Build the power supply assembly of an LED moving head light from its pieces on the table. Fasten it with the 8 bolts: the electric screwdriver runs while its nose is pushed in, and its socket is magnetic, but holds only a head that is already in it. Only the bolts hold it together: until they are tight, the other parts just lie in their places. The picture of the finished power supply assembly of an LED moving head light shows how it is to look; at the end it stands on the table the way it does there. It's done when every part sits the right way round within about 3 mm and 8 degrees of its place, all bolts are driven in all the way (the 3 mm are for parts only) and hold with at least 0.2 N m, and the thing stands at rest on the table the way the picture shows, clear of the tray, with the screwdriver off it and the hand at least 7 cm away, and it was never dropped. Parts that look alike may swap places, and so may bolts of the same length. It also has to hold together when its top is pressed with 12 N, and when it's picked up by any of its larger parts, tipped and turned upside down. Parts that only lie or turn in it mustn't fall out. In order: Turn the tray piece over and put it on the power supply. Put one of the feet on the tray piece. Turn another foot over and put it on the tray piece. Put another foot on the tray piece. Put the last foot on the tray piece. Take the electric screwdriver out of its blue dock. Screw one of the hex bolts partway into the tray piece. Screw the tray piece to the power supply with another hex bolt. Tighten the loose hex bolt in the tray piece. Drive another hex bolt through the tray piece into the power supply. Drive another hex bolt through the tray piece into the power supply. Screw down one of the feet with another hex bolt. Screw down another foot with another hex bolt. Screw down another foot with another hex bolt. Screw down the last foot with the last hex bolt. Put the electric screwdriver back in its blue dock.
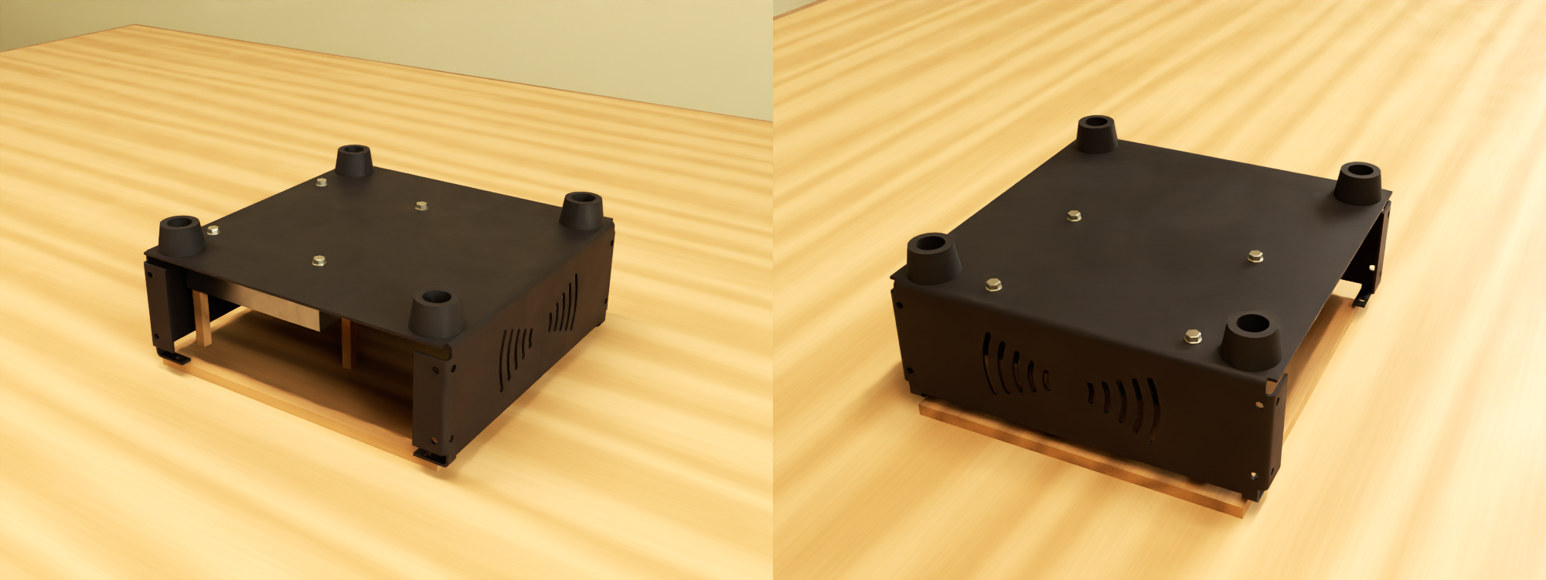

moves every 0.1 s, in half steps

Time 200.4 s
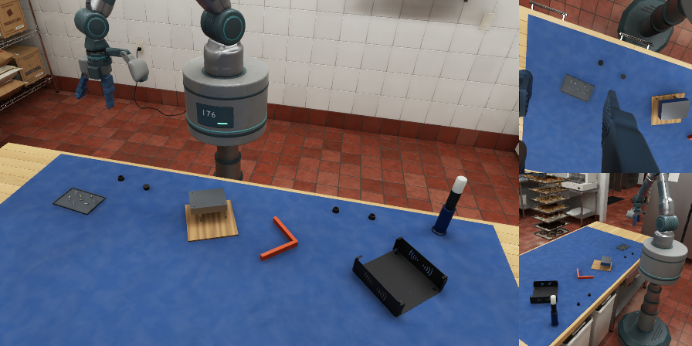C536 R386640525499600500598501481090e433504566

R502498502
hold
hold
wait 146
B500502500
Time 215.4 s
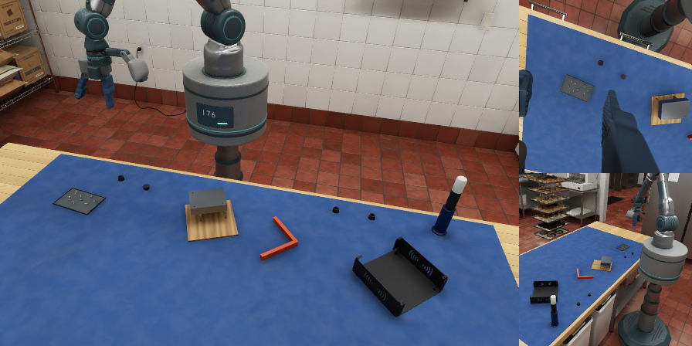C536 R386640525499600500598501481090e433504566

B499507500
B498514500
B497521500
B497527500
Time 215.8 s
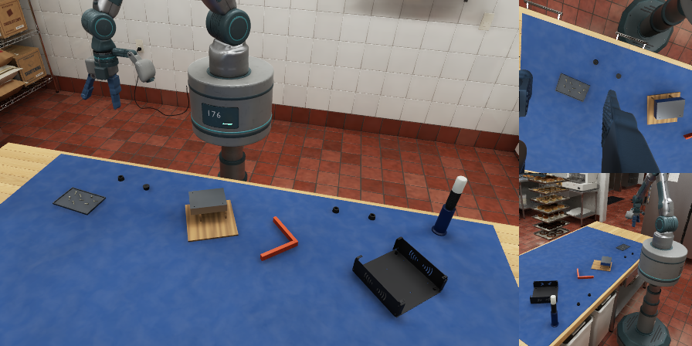C536 R393640525499600500598501481090e439504566

B496533500
B495538499
B495544499
R504496502 B494549500
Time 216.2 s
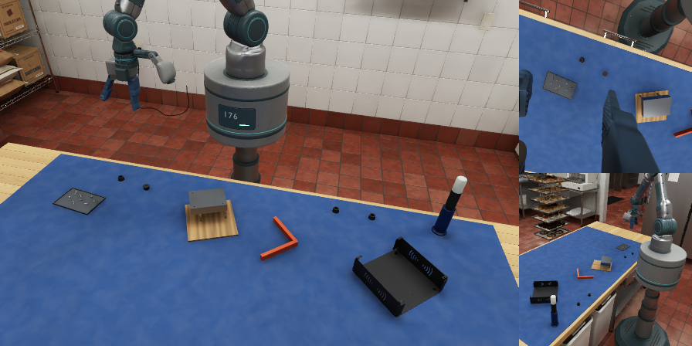C536 R410640524499600500598501481090e455504565

B493554500
B493558499
B493562499
B492565500
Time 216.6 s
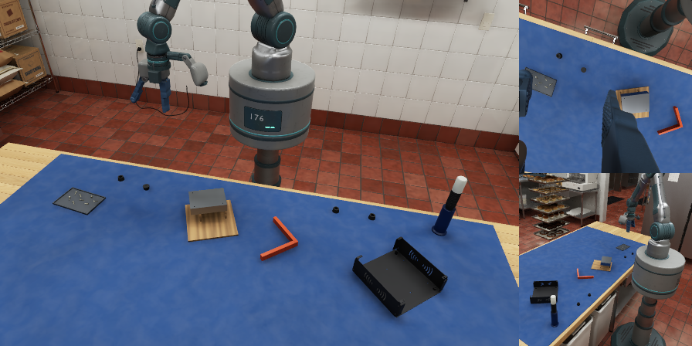C536 R432640522499600500598501481090e479503563

B492568500
B492571499
B491573499
B491574500
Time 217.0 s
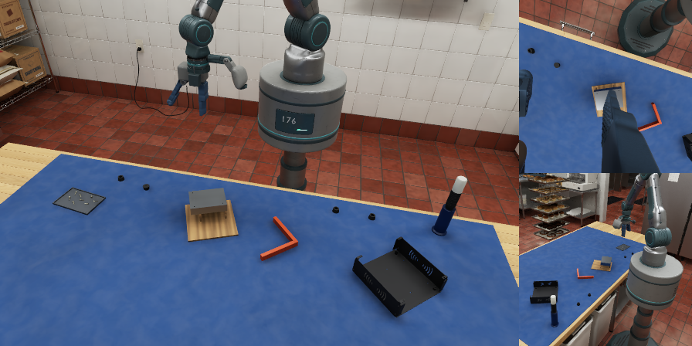C536 R462640520499600500598501481090e509504561

B491574500
B491574499
B491573499
B491572499
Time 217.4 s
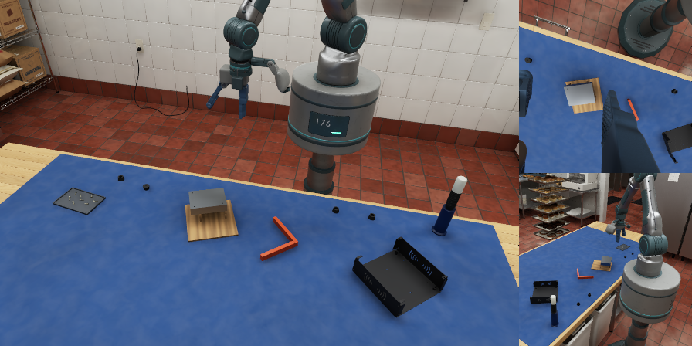C536 R497640517499600500598501481090e541504558

B491571500
B492569500
B492566499
B492562499
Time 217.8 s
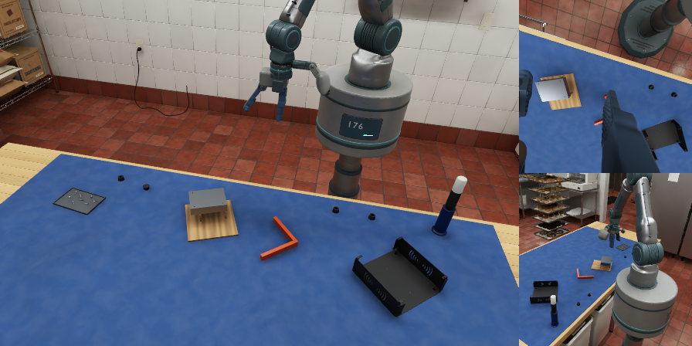C536 R526640515499600500598501480090e570504556

B493559500
B494555500
B494550499
B494544499
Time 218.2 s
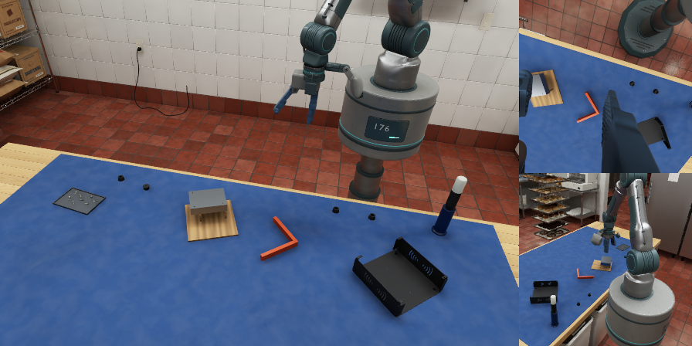C536 R549640513499600500598501480090e594504554

B495539500
B496534500
B497528500
B497521500
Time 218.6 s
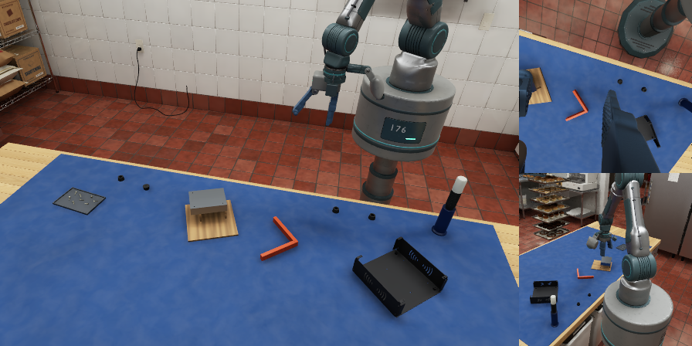C536 R563640512499600500598501480090e609504553

B498515500
B499509500
R500498502
hold
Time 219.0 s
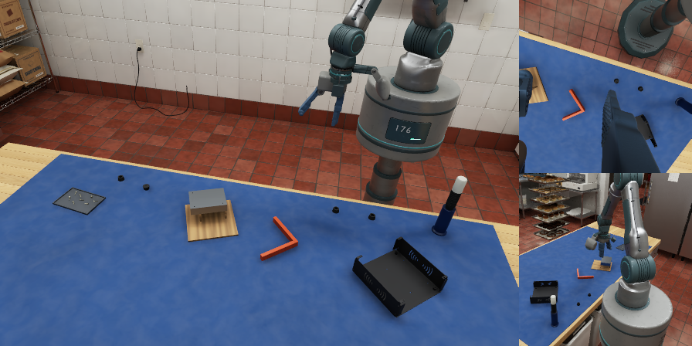C536 R566640511499600500598501480090e613504552

hold
hold
hold
hold
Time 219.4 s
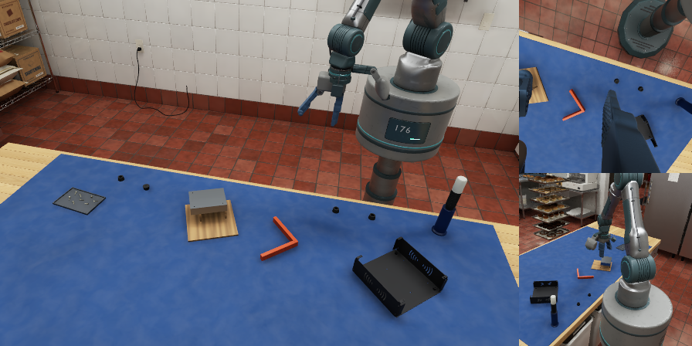C536 R565640512499600500598501480090e613504552

hold
hold
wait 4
R509496495500506500500
R518494486502514500494
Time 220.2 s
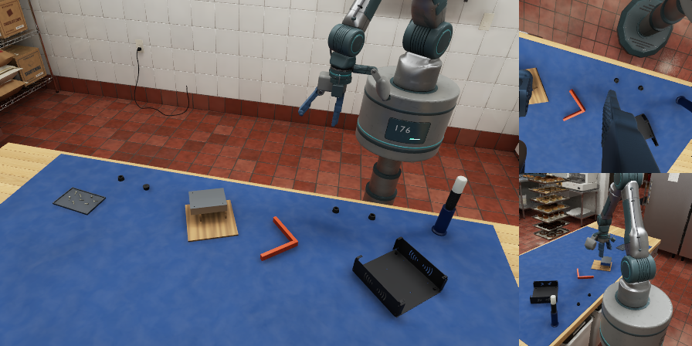C536 R566640511499600500598501479090e613504552

R531490471502526500500
R543486456504538500490
R550484445504548500500
R554484439506554501495
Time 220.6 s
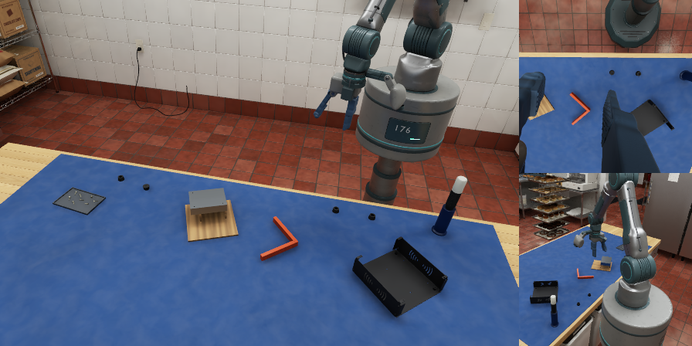C536 R575637500499600503586502449072e618504548

R559484436506556501500
R563484434506558503496
R563484434506558503500
R563484434506556505496
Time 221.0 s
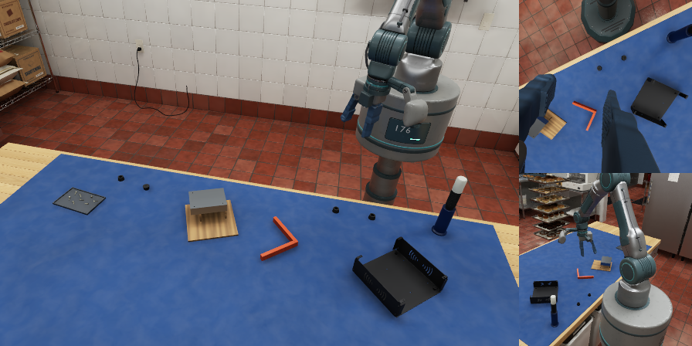C536 R587634485500600509557507418062e623505540

R559484434505556507500
R557484433503558508496
R557484433503558508500
R559482436503556510495
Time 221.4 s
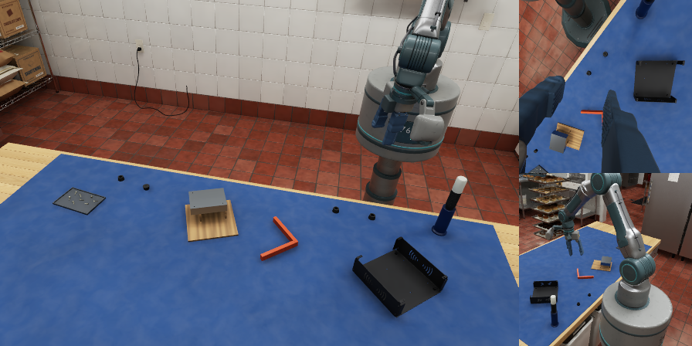C536 R599631471498599513517513402050e629508532

R559484436505556511500
R557486435503556512496
R557488435503556514500
R557486435501556514496
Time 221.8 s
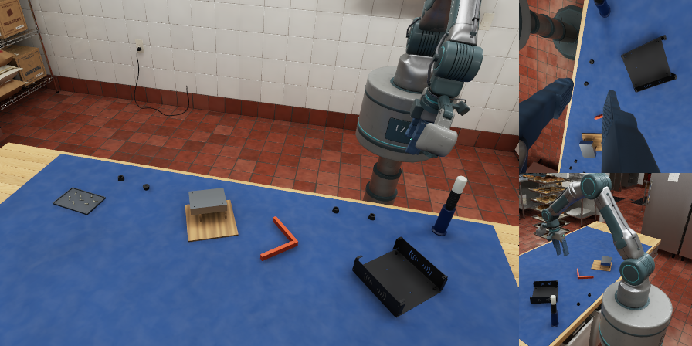C536 R611629456494598517474515405041e635513524

R557486437501556514500
R557484437500556516496
R557484437498556518500
R557486437498554518500
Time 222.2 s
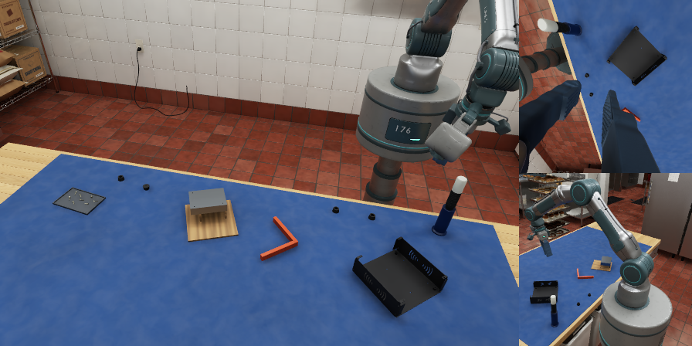C536 R623626442490598520436509424037e641520515

R550488443498550518497
R543488448496544516495
R532488461497534512500
R520490478497524508500
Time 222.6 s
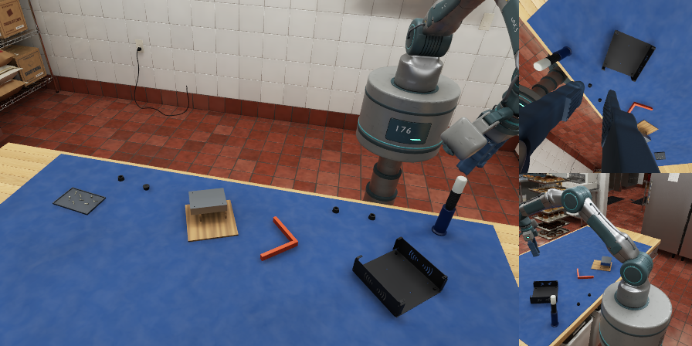C536 R632623431487597522415500447032e646528507

R511494489498512504500
R504496498500504502500
hold
hold
hold
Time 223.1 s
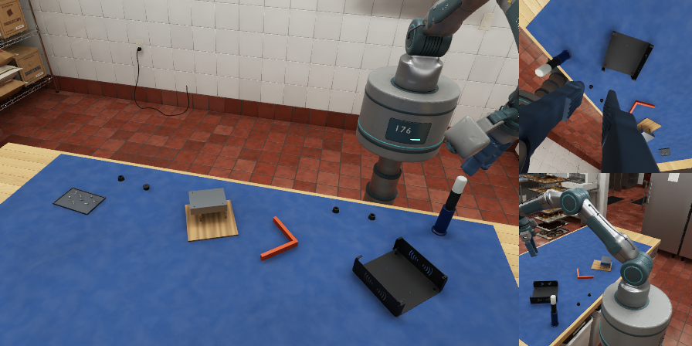C536 R633623430486596522414499450032e648529505

hold
R500502502
R500508502
R500516504e498526496
R500524504e498538498
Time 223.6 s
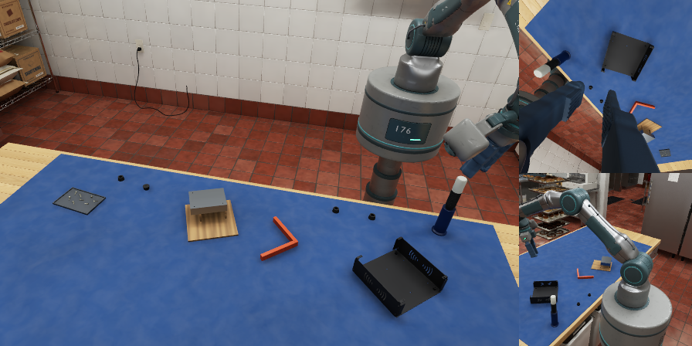C536 R633625430486597522414499450032e647531505

R500534504e498548496
R498538502e498550496
R500548502e498558496
R500554502e498564496
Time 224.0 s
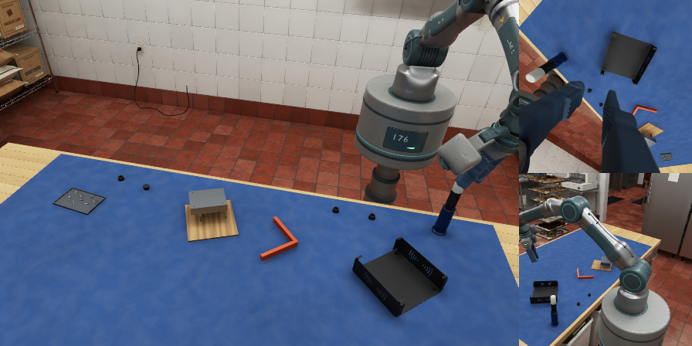C536 R632633430486596522414499450032e647540505

R500558502e498570498
R500564504e498578500
R500568504e500586502
R500570504498500500500e500596504
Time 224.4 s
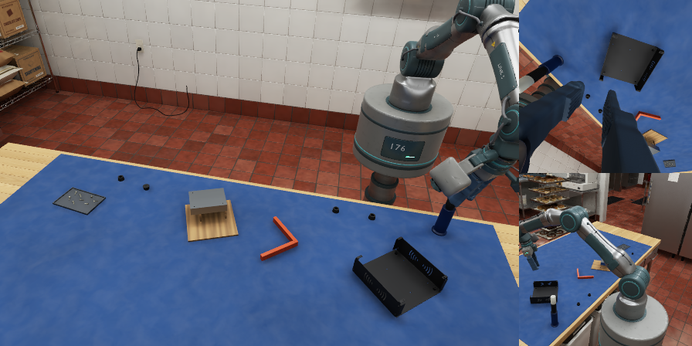C536 R633647430486596523414499450032e647552504

R500572504e499604508
R500574504e499612512
R500574504e500620516
R500572504e500626520
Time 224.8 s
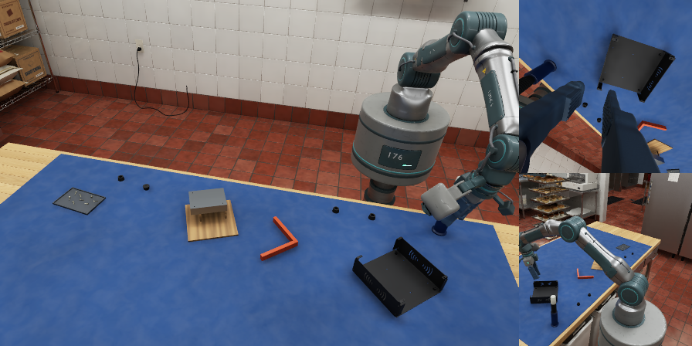C536 R633663430486596523414500450032e647565502

R499570506e502630524
R499568506e501634530
R499564506e501634534
R499558506e500634536
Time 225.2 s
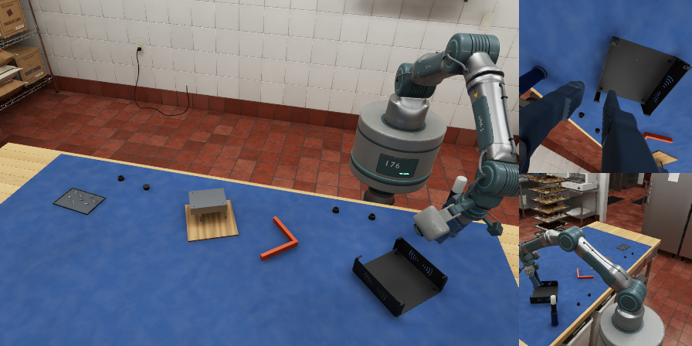C536 R633679430486596524414500450032e647578500

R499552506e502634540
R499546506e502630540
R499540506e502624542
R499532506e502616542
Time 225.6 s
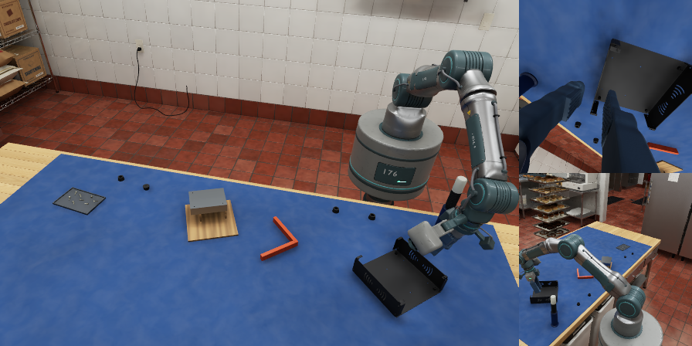C536 R632692430486596524414500450032e647589500

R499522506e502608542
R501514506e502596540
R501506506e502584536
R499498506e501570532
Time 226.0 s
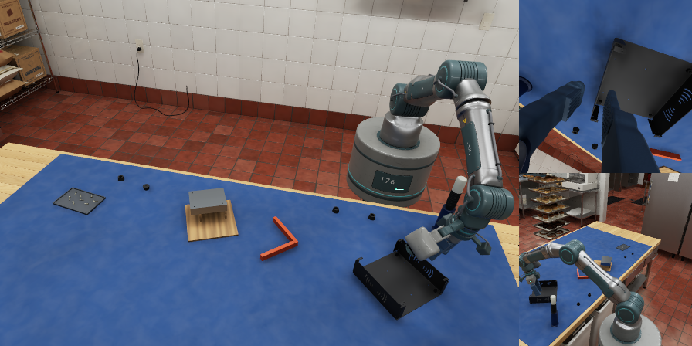C536 R633696430486596523414500450032e647596501

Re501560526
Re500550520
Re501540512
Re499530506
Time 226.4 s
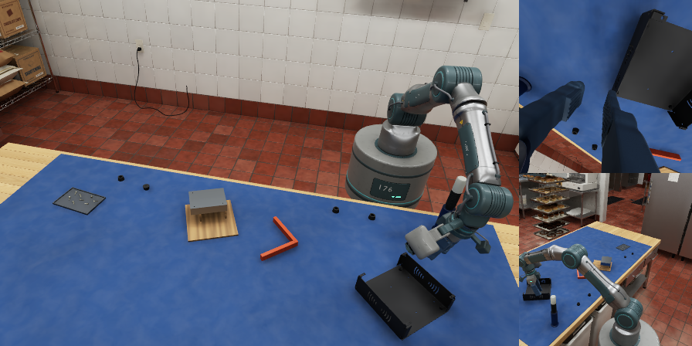C536 R632696430486597522414499450032e647601505

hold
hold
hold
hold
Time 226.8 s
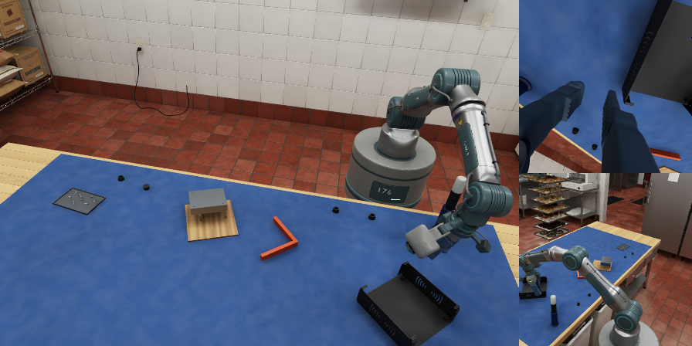C536 R632696430486597522414499450032e647602506

hold
hold
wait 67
R500496500
R495494487494500497500
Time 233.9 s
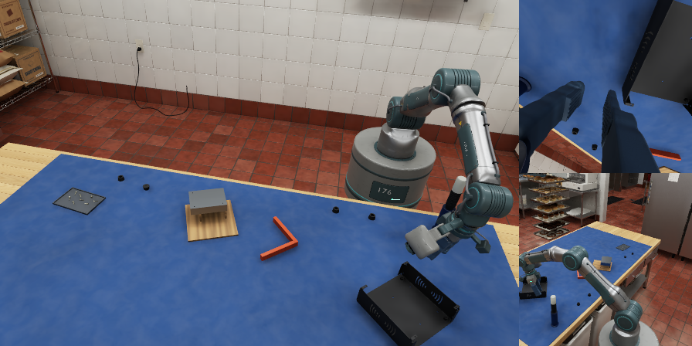C536 R632696430486597522414499450032e647602505

R491492471489498493500
R486486454485496490500
R486482440481496488500
R486482436479496488500
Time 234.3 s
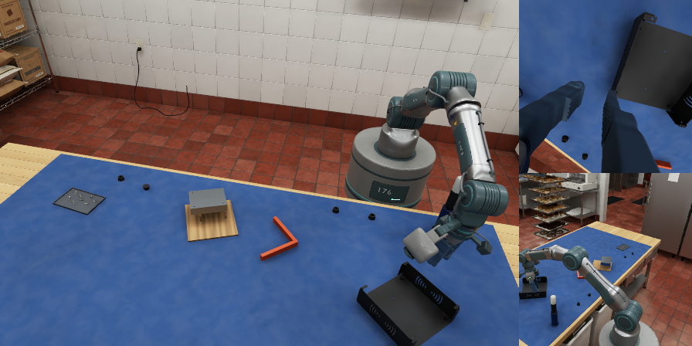C536 R630694420492599512415499448032e644605504

R488484442479496488500
R492488459483498490500
R493490473488498495500
R495492487494500497500
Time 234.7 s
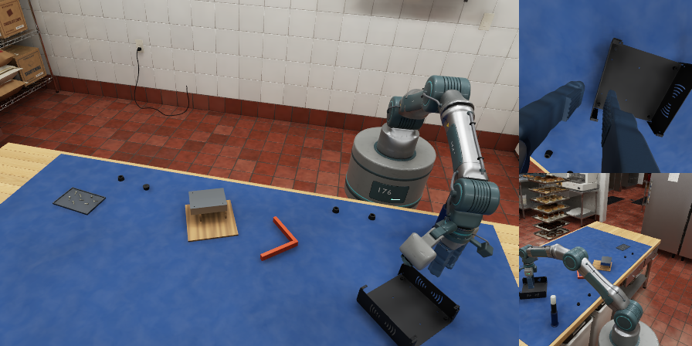C536 R628692411498600501416499446032e641607503

hold
hold
hold
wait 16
R502504502
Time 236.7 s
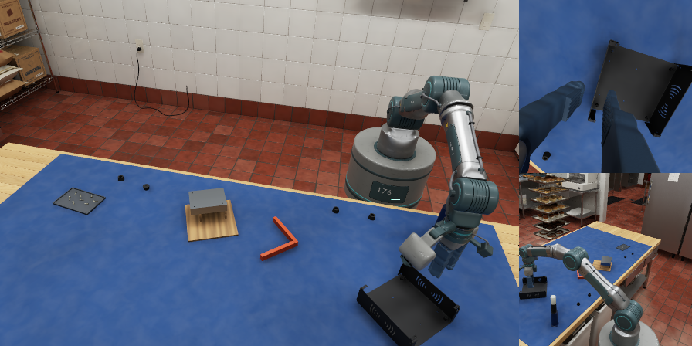C536 R628691410499600500416499447032e641607503

R502522504
R504546504500498500500
R507566507
R509576507
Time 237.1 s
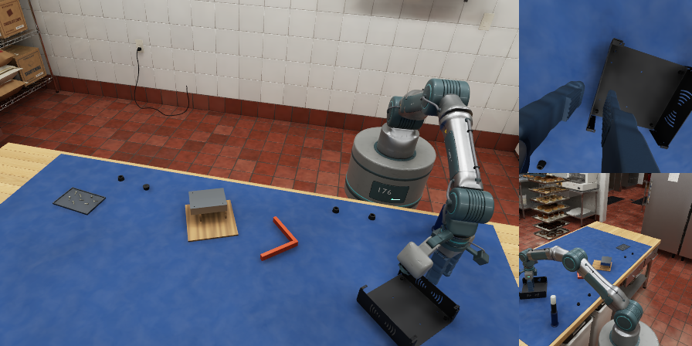C536 R629701411499600500416499446032e641610501

R509572507
R507562507498500500492
R505546509
R503528506498500500476
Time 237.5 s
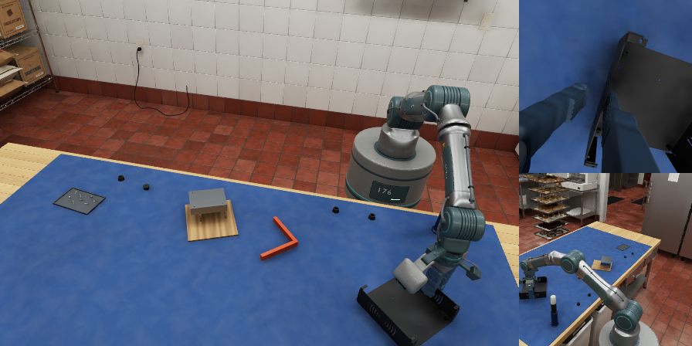C536 R630714411499600500416499446025e642613499

R505514507
R505506507
hold
hold
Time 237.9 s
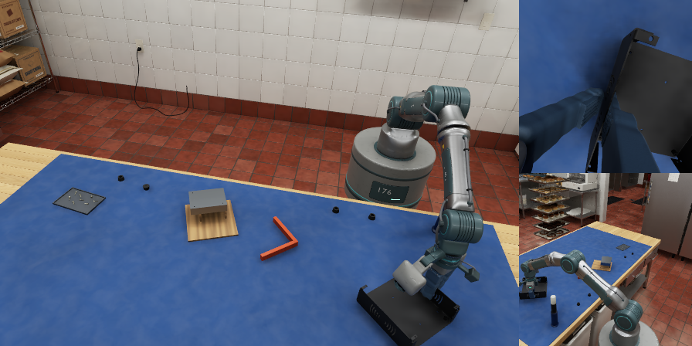C536 R631717412499600499416498446005e642613499

R504500504502498500495
hold
hold
hold
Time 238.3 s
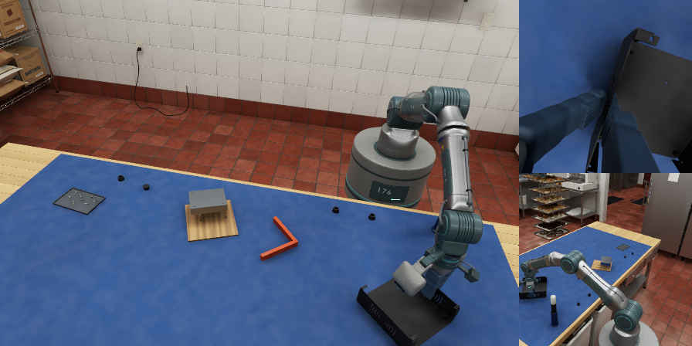C536 R631717412500600500416500446001e642614499

hold
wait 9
R502492504498498502500
R501472508496498500500
R497452512490496495500
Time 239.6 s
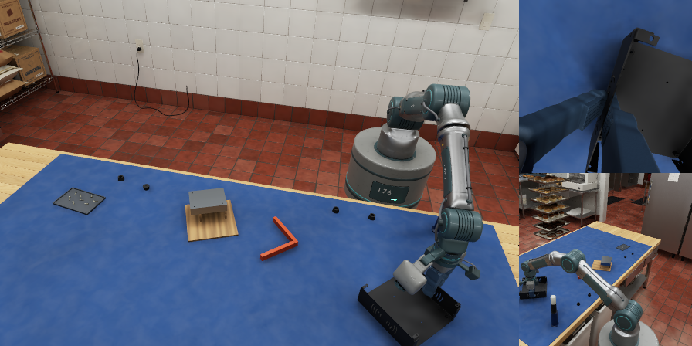C536 R631714413502600499417501444001e642612500

R488436517479494490500
R485442525471490485500
R487448527468490483500
R487456527468490481500
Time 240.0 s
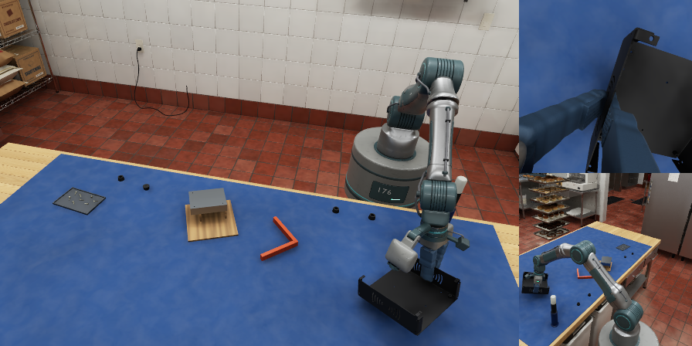C536 R629704418516597480422500438001e637597511

R487460527470490479500
R485464527472490477500
R485464527472490477500
R485466527470490477500
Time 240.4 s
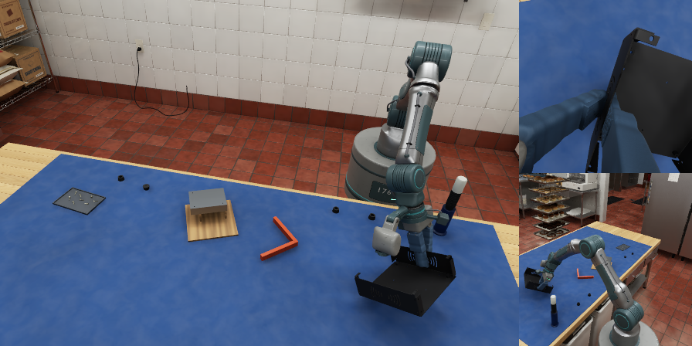C536 R626698424535586464427500431001e631589521

R485468527470490477500
R485472527472488475500
R485474527473488473500
R485476527473490473500
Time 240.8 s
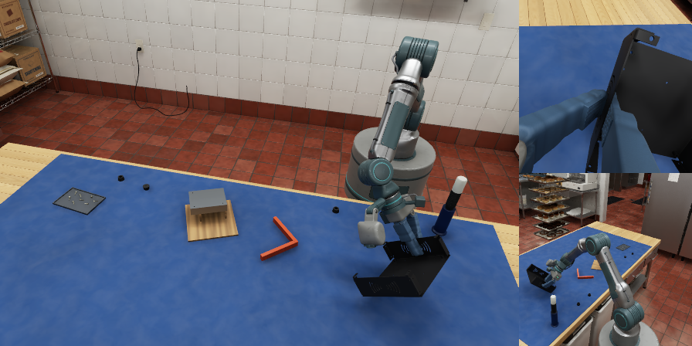C536 R624694429552572454433500425001e623588525

R487478527475490473500
R487482527475488473500
R487488527475488471500
R485490529475488469500
